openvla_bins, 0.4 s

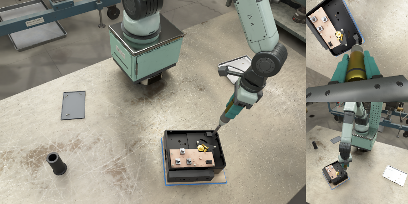R 261 27 764, -19 62 76, 25 -72 65, 33. Camera 829, 8 -60 -80

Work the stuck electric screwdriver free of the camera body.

126 127 128 128 131 125 62
